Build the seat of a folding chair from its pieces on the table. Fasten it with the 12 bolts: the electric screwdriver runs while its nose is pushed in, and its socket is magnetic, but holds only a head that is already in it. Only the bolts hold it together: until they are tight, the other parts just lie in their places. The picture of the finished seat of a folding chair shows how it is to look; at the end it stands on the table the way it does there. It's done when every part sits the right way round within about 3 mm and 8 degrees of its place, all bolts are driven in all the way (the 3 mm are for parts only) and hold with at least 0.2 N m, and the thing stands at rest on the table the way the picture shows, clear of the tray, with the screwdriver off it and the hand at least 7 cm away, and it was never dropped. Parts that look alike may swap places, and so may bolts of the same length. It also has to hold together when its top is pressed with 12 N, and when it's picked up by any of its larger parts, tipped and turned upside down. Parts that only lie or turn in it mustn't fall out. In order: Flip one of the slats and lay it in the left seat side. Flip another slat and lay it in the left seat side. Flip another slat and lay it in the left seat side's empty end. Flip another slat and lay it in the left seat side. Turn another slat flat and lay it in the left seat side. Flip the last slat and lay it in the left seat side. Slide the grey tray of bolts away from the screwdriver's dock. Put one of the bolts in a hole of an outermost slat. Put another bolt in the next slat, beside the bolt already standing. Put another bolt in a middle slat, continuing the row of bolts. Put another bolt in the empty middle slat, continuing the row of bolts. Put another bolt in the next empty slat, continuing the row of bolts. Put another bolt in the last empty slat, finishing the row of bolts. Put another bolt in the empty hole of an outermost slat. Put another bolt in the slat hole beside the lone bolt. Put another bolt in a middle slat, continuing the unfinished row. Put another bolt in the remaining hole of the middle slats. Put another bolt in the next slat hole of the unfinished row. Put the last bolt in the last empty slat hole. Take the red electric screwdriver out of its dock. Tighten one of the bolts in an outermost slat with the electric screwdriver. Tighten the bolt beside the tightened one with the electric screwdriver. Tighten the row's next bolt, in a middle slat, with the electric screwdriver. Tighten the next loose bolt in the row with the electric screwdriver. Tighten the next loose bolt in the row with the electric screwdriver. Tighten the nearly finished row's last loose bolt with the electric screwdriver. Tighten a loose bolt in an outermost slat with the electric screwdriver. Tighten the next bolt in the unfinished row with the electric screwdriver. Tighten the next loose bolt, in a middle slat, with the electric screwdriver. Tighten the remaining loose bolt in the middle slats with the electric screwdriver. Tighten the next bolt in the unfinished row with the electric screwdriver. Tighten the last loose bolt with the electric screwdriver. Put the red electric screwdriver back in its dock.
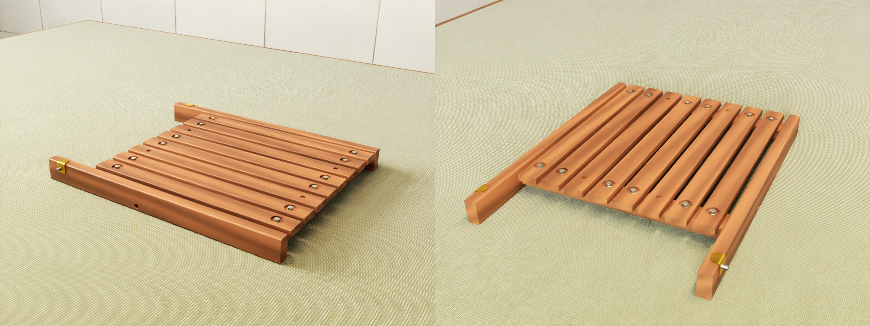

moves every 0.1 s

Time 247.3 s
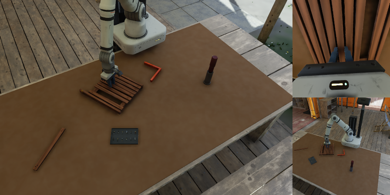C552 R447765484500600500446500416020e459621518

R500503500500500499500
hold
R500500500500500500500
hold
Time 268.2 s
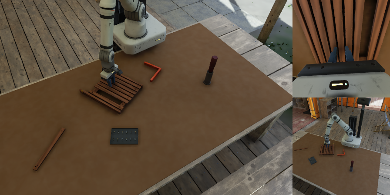C552 R447762483500600500446500416024e460620520

R499478501
R499471501
R500469501
R501473500
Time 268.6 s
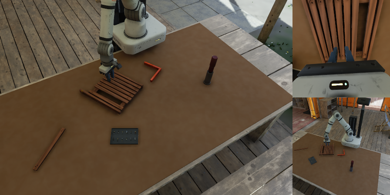C552 R447750484500600500446500416024e463613528

R501481500
hold
hold
hold
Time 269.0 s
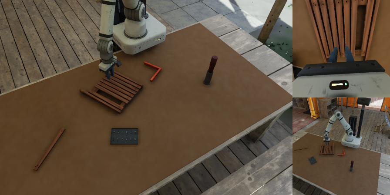C552 R447747484500600500446501416024e464610532

hold
hold
B499500502
R502500499 B495500507
R506499498500498500500 B491500516
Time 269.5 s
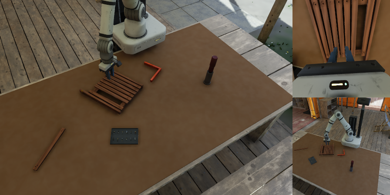C552 R447747484500600500446501416024e464611532

R511499498500497500500 B487500526
R515500498500496500500 B482500536
R517500498500496500500 B478499546
R518500499500496500500 B474499555
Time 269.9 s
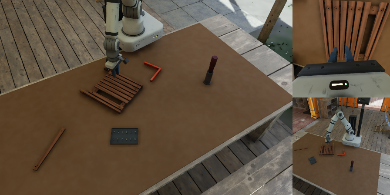C552 R456747488500600501458501409024e466610537

R518500499500496500500 B470499564
R518500500500495500500 B466499573
R517499501500495500500 B462498581
R517499502500496500500 B460499591
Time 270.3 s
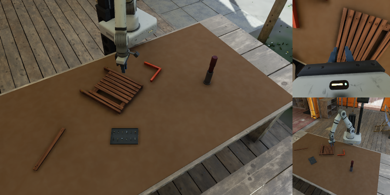C552 R469747499500600501477501403024e468610547

R519500502500496500500 B457497601
R517500503500496499500 B454495610
R514500504500496499500 B452496613
R513500505500497500500 B451496618
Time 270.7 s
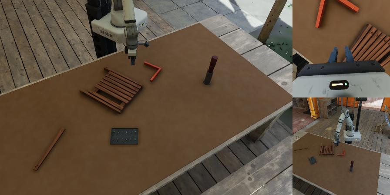C552 R482747517500600501503501400024e468610562

R512500505500497500500 B449494626
R509500504500497499500 B448493629
R507500504 B447493631
R506500504500498500500 B446492635
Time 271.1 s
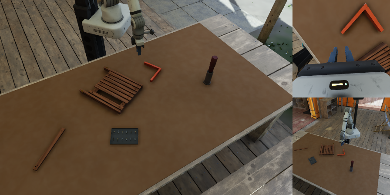C552 R489747542500600501530501405024e463609580

R504500502 B445490635
R500500499 B445492630
R500500499 B446491629
R498500496500501500500 B445489626
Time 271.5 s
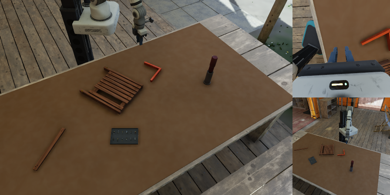C552 R488747567499600500557501418024e453610597

R493499491500502499500 B450493616
R497501494500503500500 B452493612
R497501491499503501500 B448487599
R488500473501504500500 B449492583
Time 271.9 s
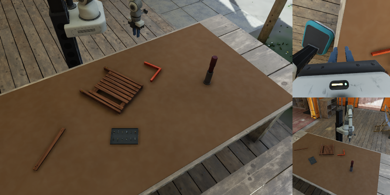C552 R480747584499600500574501432024e440610609

R489500477500506500500 B455498571
R495500491499505500500 B459496577
R496500489 B463494573
R498500489500502500500 B470497566
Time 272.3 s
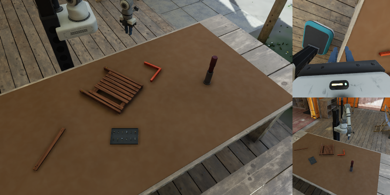C552 R469747594500600501582500443024e424610611

R500501496 B472495560
R498500484500503500500 B473492547
R497500476501505500500 B478496533
R497500485500505500500 B482497528
